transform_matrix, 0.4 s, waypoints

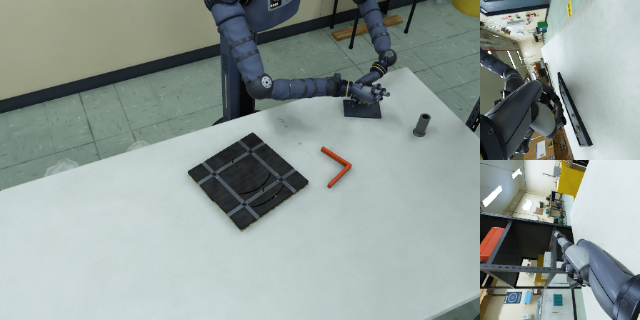R 563 158 205, 33 87 36, 92 -21 -34, 0, tips 65 95 80, 22 33 64, 5 30 59, -12 26 53, -28 40 72. L 470 172 23, 66 -56 -51, 65 76 0, 0, tips 18 -40 106, 19 -52 108, 6 -44 68, -10 -41 61, -21 -40 54. Base. Camera 1247 -1119 1369, -49 41 -77, 64 77 0
right matrix: 0.224 0.916 0.331 0.563 -0.439 -0.208 0.874 0.158 0.870 -0.342 0.356 0.205; gripper: 0.000; thumb: 0.065 0.095 0.080; index: 0.022 0.033 0.064; middle: 0.005 0.030 0.059; ring: -0.012 0.026 0.053; little: -0.028 0.040 0.072
left matrix: -0.386 0.645 0.660 0.470 0.327 0.764 -0.556 0.172 -0.863 0.002 -0.506 0.023; gripper: 0.000; thumb: 0.018 -0.040 0.106; index: 0.019 -0.052 0.108; middle: 0.006 -0.044 0.068; ring: -0.010 -0.041 0.061; little: -0.021 -0.040 0.054
base: 0.000 0.000 0.000

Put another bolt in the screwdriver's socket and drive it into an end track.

right matrix: 0.227 0.916 0.331 0.560 -0.434 -0.209 0.876 0.161 0.872 -0.343 0.350 0.200; thumb: 0.064 0.096 0.080; index: 0.021 0.034 0.062; middle: 0.005 0.032 0.059; ring: -0.011 0.028 0.051; little: -0.028 0.040 0.069
left matrix: -0.381 0.645 0.662 0.470 0.326 0.764 -0.556 0.172 -0.865 0.004 -0.502 0.023; thumb: 0.018 -0.041 0.106; index: 0.020 -0.050 0.106; ring: -0.010 -0.041 0.060
